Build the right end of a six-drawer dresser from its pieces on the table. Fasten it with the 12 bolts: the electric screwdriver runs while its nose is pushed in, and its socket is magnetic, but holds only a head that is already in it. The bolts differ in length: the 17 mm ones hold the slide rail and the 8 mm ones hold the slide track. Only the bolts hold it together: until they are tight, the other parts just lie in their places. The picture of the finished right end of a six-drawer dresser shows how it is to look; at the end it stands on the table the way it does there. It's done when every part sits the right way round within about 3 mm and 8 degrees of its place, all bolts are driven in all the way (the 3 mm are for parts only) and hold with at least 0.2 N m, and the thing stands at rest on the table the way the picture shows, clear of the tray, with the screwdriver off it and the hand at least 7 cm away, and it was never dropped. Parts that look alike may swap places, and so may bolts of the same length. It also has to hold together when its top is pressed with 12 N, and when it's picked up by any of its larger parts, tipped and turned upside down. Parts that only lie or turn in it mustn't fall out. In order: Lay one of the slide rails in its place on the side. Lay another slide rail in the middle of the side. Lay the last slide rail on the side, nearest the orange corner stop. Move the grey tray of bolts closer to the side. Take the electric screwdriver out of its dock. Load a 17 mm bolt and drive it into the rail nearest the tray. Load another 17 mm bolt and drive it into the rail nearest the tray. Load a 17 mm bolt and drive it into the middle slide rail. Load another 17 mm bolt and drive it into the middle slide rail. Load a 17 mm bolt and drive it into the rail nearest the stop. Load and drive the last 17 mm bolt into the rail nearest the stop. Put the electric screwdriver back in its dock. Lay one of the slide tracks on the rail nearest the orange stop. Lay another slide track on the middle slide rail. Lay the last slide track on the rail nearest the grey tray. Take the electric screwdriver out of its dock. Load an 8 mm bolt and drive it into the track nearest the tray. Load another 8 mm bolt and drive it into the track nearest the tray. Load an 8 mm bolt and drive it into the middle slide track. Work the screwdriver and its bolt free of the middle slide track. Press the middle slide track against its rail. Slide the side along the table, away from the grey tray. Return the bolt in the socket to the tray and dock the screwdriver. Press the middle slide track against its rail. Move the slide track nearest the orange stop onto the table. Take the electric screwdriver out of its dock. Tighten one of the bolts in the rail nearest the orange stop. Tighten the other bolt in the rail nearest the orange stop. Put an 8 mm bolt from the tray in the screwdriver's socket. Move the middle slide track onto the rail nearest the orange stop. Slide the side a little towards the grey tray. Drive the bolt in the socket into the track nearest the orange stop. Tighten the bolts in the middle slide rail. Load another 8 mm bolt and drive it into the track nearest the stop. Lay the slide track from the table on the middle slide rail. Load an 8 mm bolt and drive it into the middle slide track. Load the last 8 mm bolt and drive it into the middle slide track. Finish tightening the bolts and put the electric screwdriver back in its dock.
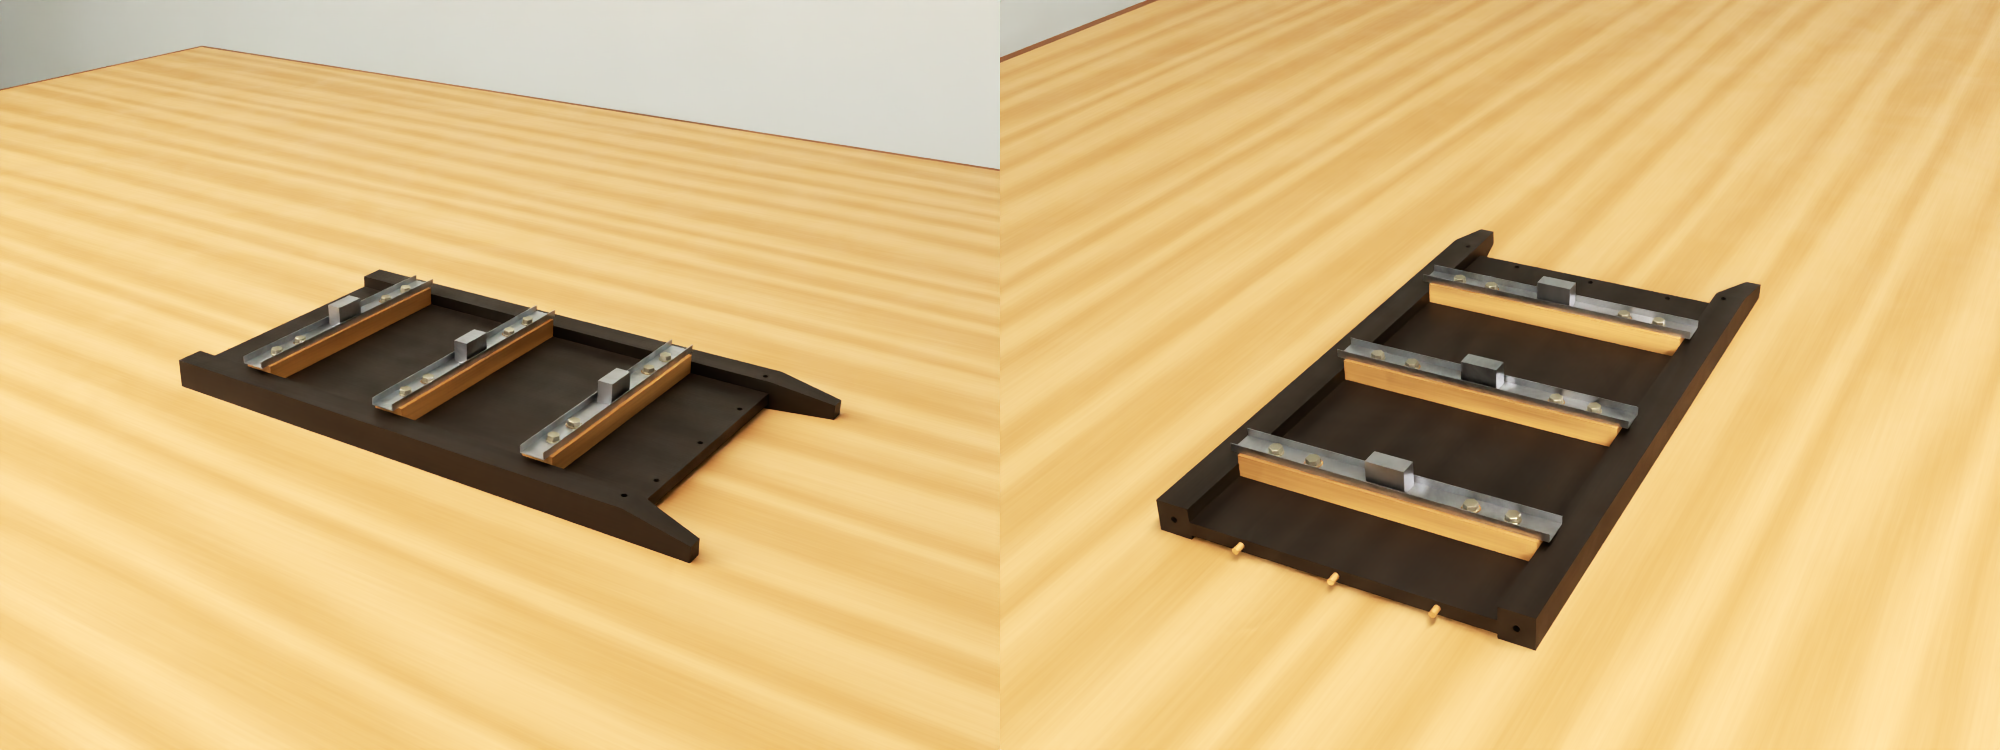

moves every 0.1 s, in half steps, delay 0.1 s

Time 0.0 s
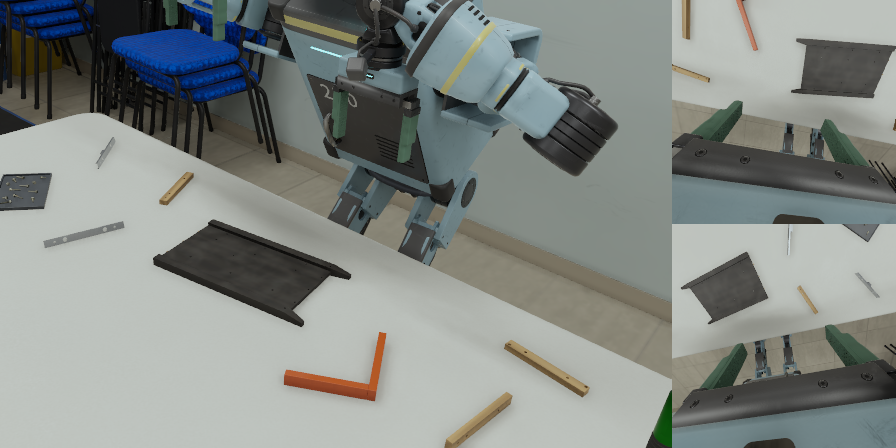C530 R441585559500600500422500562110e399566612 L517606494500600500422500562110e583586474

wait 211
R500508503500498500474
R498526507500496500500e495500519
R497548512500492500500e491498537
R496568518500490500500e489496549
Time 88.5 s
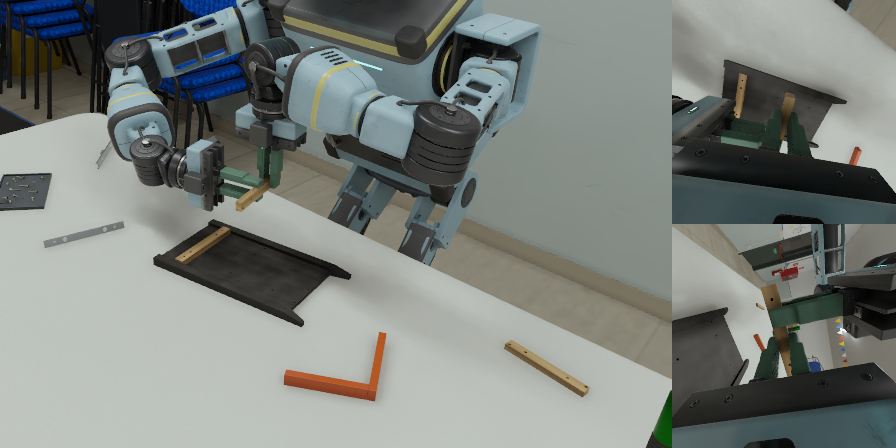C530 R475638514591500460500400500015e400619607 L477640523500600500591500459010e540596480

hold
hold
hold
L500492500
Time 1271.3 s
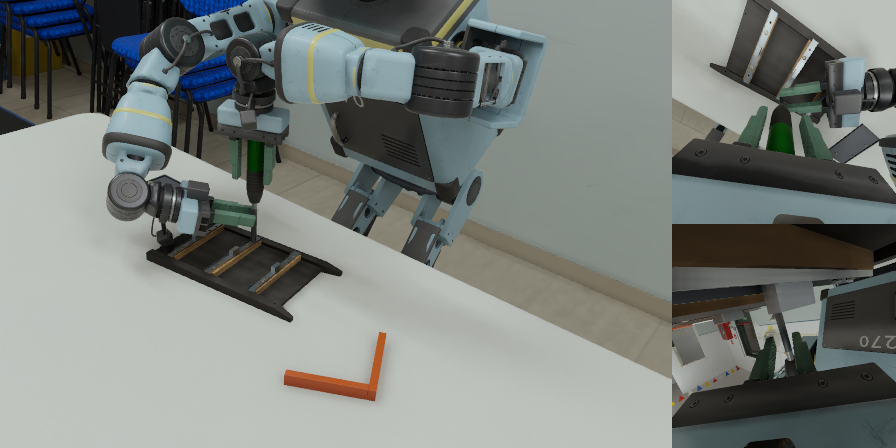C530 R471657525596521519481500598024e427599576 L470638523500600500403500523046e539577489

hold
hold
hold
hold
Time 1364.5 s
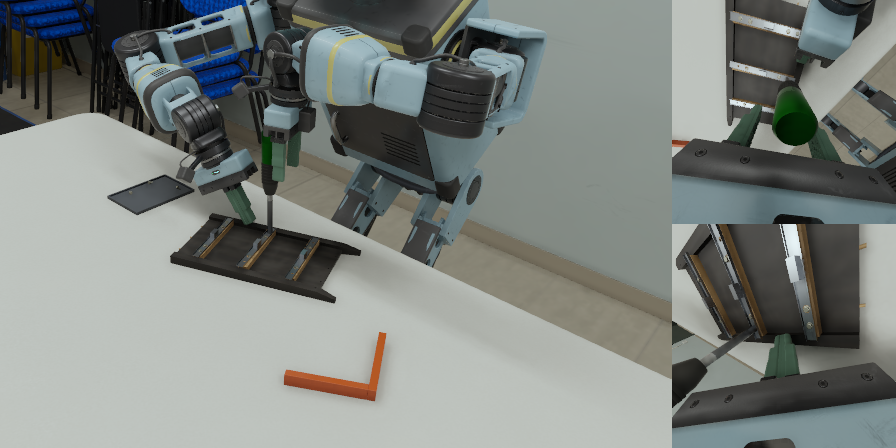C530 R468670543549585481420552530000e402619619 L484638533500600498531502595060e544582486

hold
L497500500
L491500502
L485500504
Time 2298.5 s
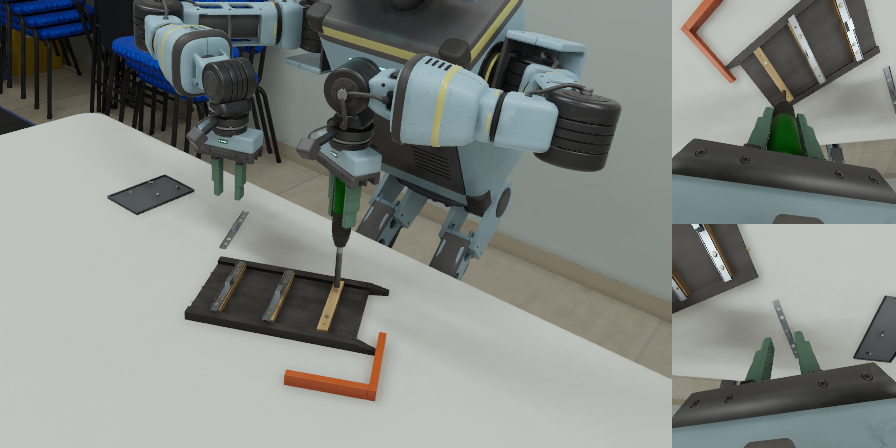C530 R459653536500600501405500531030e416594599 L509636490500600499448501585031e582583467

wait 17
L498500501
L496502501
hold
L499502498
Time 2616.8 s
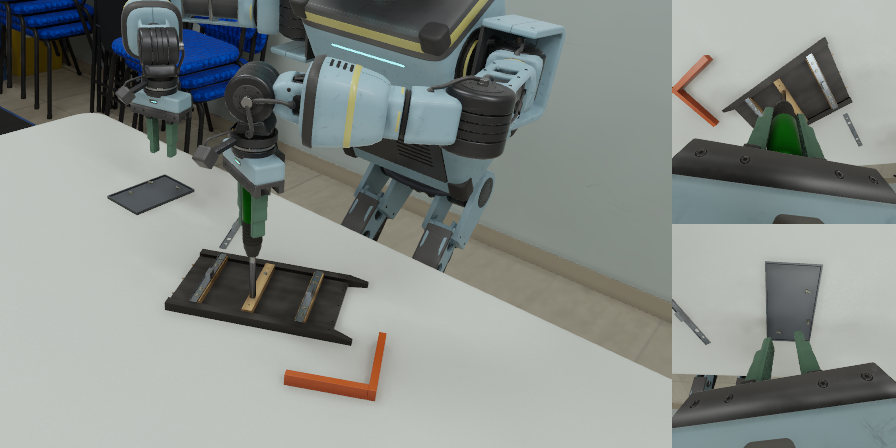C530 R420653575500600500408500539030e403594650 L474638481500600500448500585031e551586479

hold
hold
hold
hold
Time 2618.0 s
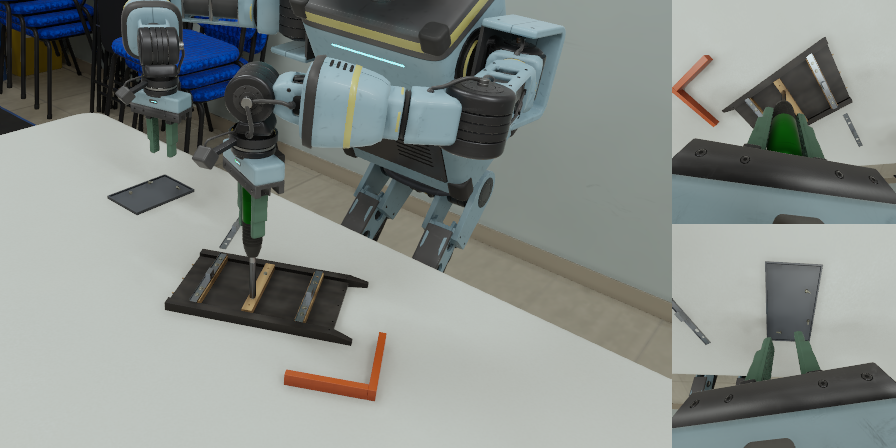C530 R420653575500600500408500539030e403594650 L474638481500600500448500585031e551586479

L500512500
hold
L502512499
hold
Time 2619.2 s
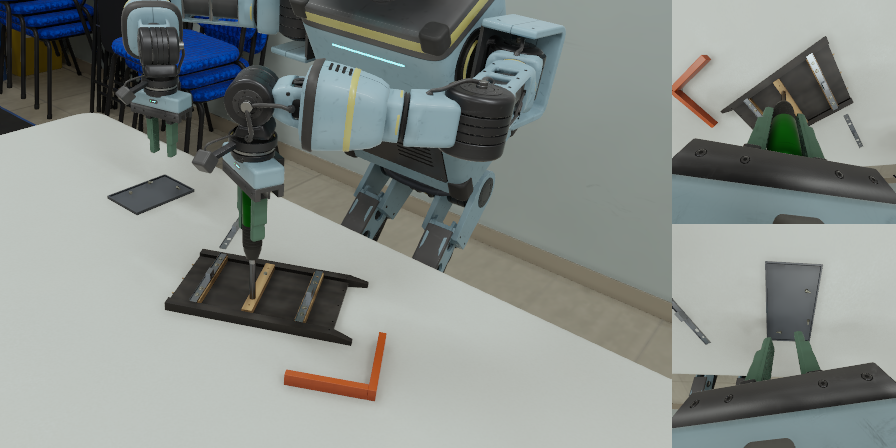C530 R421653575500600500408500539030e403594650 L474639481501600500448500585031e551587480

hold
hold
L499506498
L499504498
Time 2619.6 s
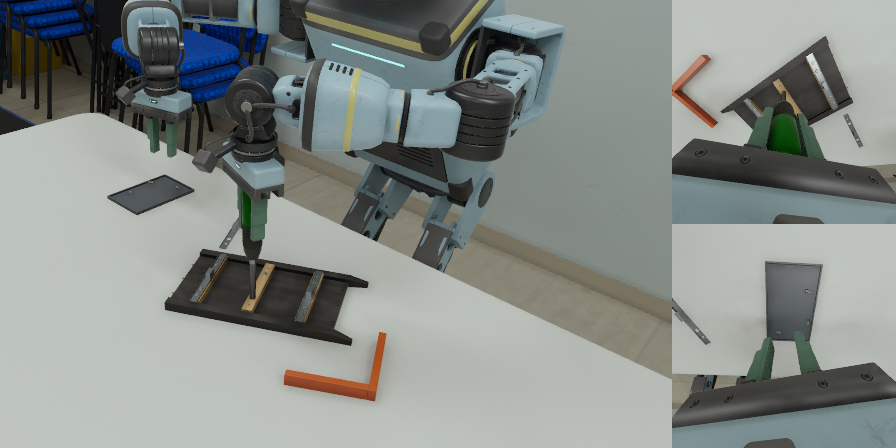C530 R421653575500600500408500539030e403594650 L474639481500600500448500585031e551587479

L499500498
L500498497
hold
L500500497
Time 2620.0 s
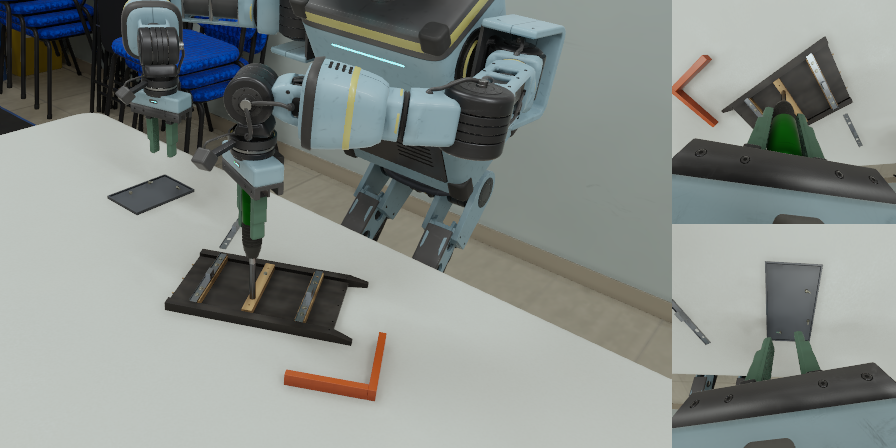C530 R420653575500600500408500539030e403594650 L474639481501600500448500585031e551586480

hold
hold
hold
hold
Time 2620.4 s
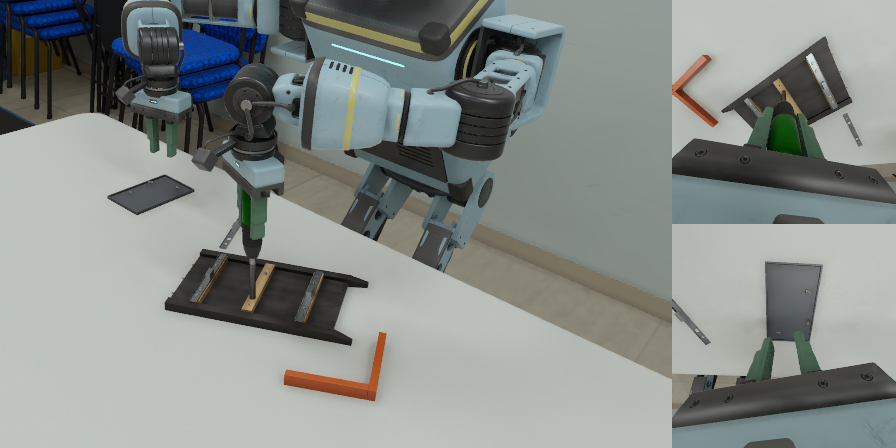C530 R420653575500600500408500539030e403594650 L474639481501600501448500585031e551587479

hold
hold
hold
hold
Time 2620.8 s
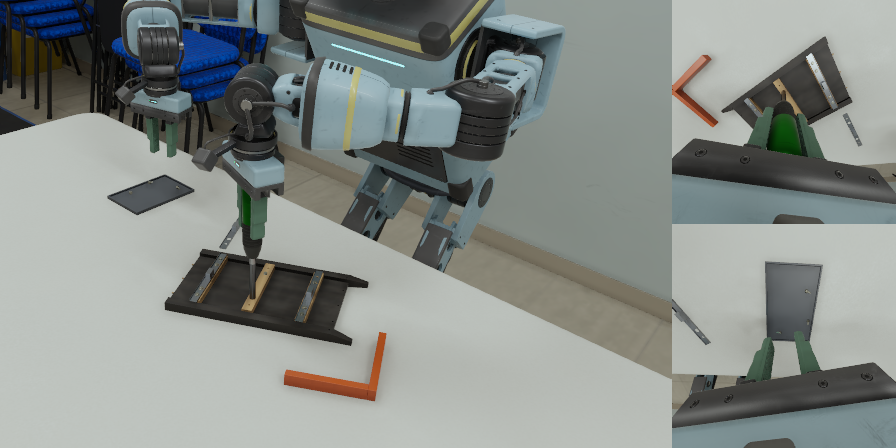C530 R420653575500600500408500539030e403594650 L474639481501600501448500585031e551587479

hold
hold
hold
hold
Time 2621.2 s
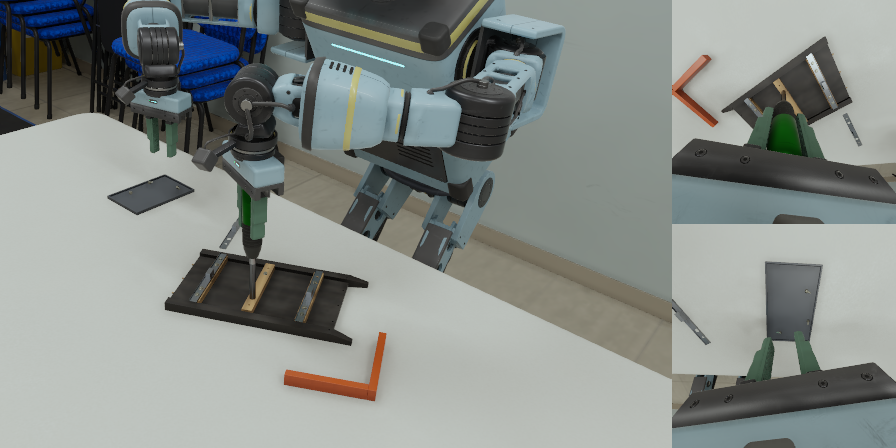C530 R420653575500600500408500539030e403594650 L474639481501600501448500585031e551587479

hold
hold
hold
hold
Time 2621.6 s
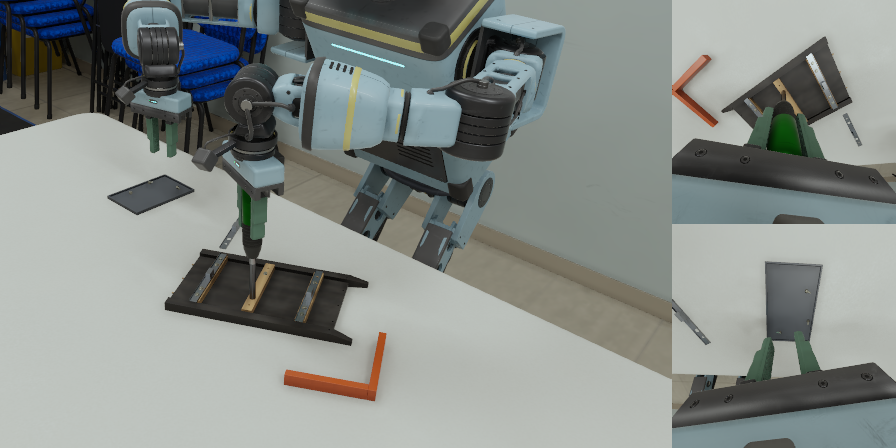C530 R420653575500600500408500539030e403594650 L474639481500600501448500585031e551587479

hold
hold
hold
hold
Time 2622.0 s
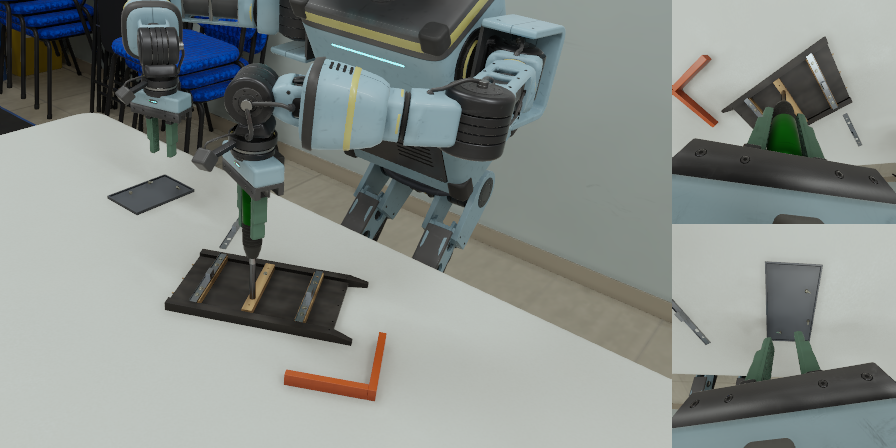C530 R420653575500600500408500539030e403594650 L474639481500600501448500585031e551587479

hold
hold
hold
hold
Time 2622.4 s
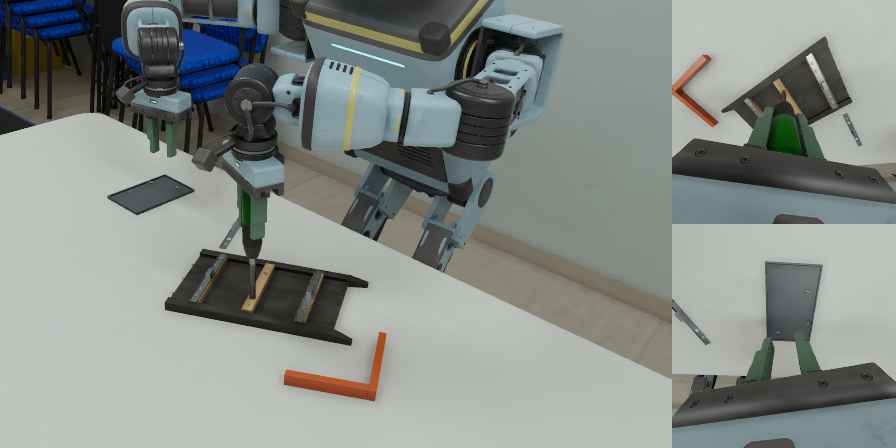C530 R420653575500600500408500539030e403594650 L474639481500600501448500585031e551587479

hold
hold
hold
hold
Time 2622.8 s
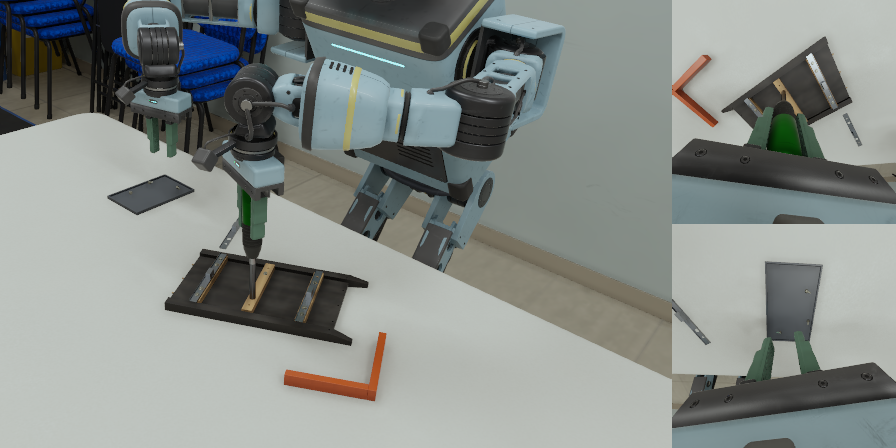C530 R420653575500600500408500539030e403594650 L474639481501600501448500585031e551587479

hold
hold
hold
hold
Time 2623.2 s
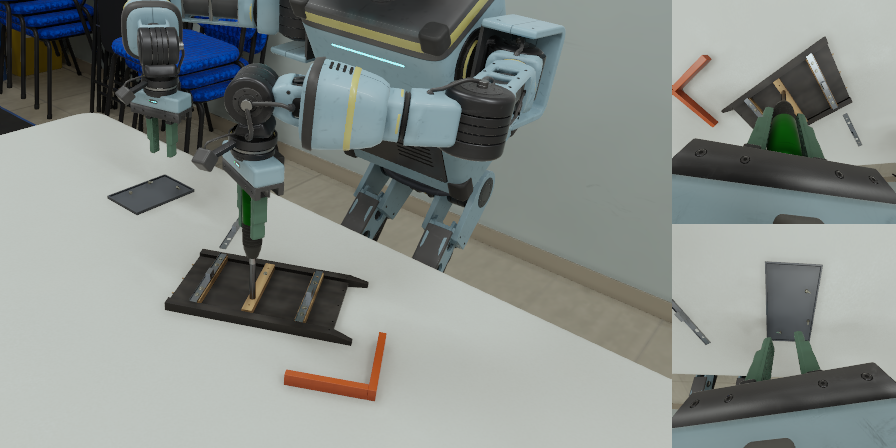C530 R420653575500600500408500539030e403594650 L474639481501600501448500585031e551587479

hold
hold
hold
hold
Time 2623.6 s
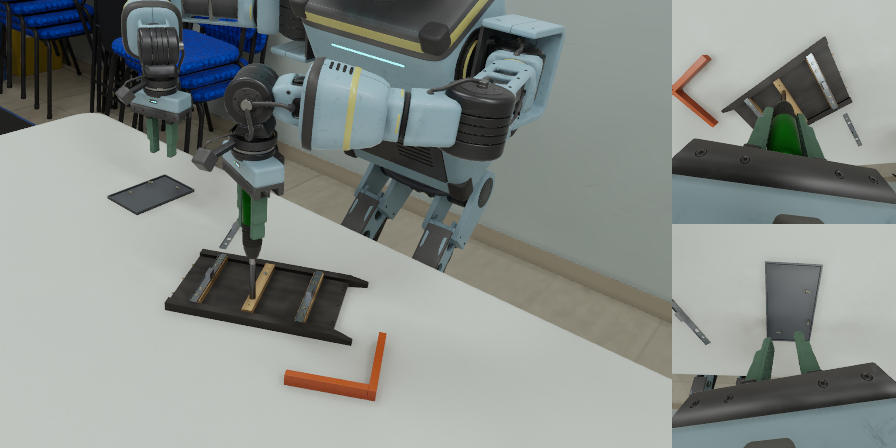C530 R420653575500600500408500539030e403594650 L474639481501600501448500585031e551587479

hold
hold
hold
hold
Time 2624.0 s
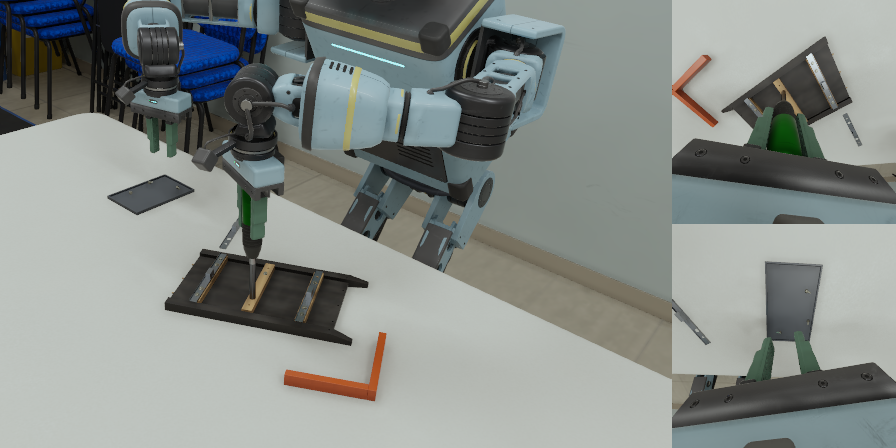C530 R420653575500600500408500539030e403594650 L474639481501600501448500585031e551587479

hold
hold
hold
hold
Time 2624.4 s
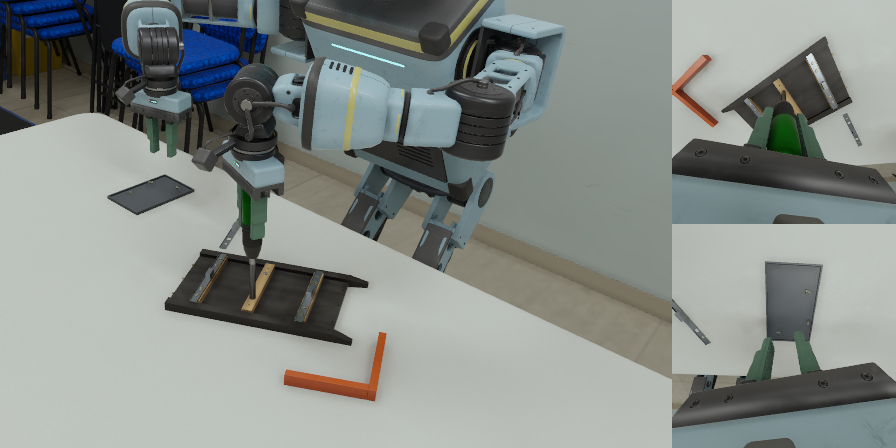C530 R420653575500600500408500539030e403594650 L474639481501600501448500585031e551587479

hold
hold
hold
hold
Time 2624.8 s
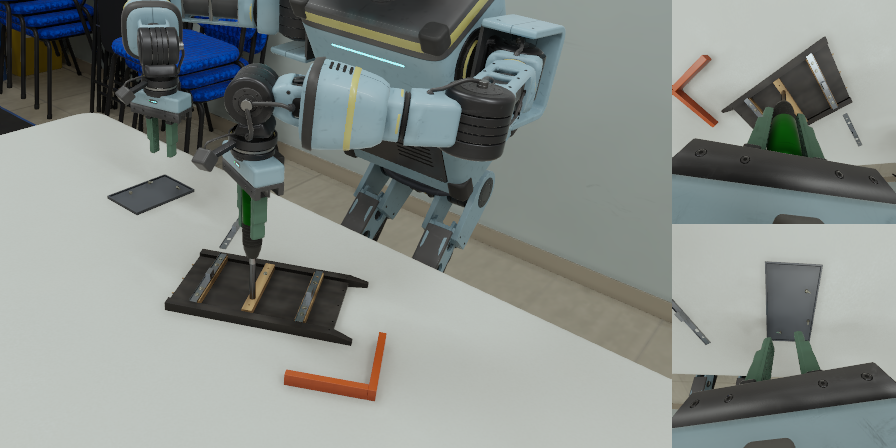C530 R420653575500600500408500539030e403594650 L474639481501600501448500585031e551587479

hold
hold
hold
hold
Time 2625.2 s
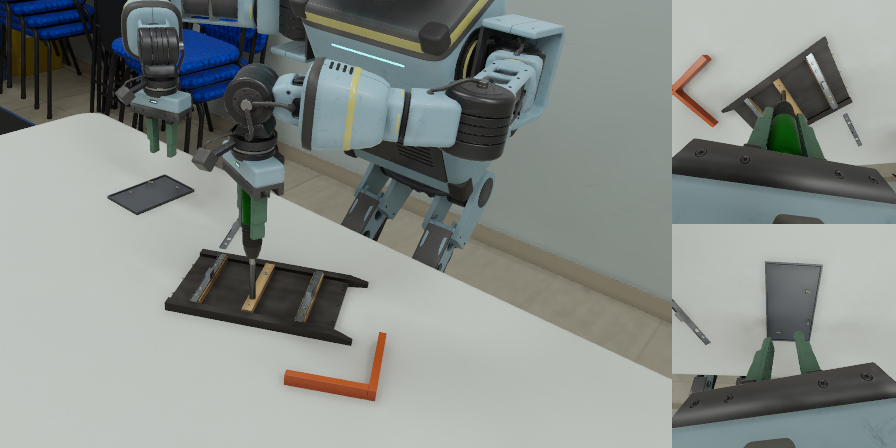C530 R420653575500600500408500539030e403594650 L474639481501600501448500585031e551587479

hold
L500500500
hold
L498498501
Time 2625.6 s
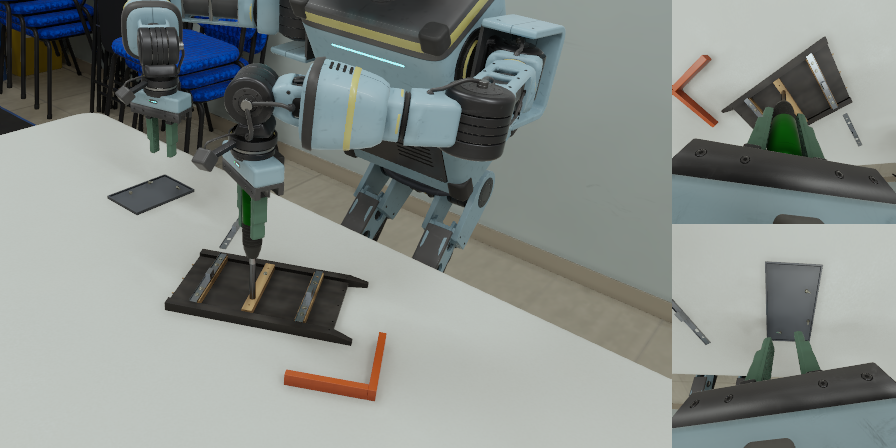C530 R420653575500600500408500539030e403594650 L474639481500600501448500585031e551587479

L499498508491500502500
L501498517482500504500
L504498528475500507500
L506500531471500508500
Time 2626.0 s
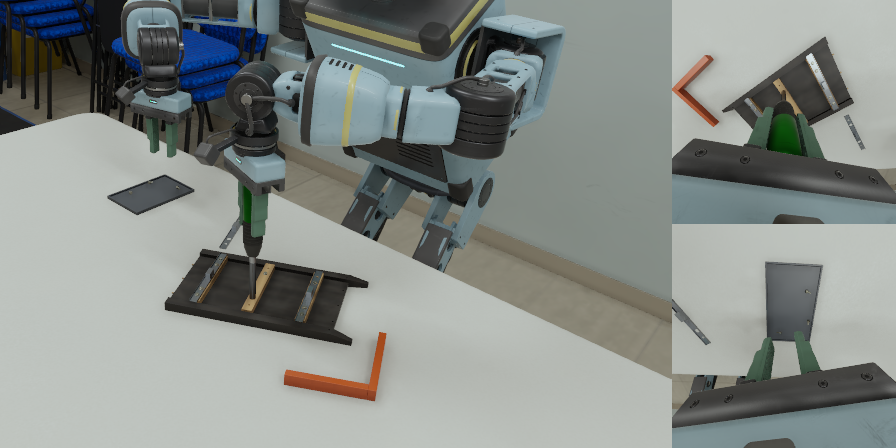C530 R420653575500600500408500539030e403594650 L474639483500600494448505585031e551586479

L507502535468500507500
L507504535468500507500e492480506
L507508535468500507500
L507508532471500505500
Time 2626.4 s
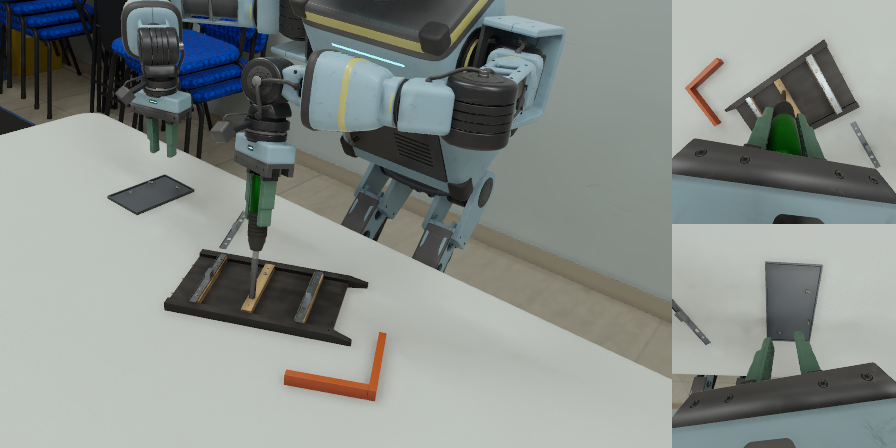C530 R420653575500600500408500539030e403593650 L476639490495596471447522582031e551582480

L507508525478502504500
L504500518486500501500
L502494509493500501500
L500490503
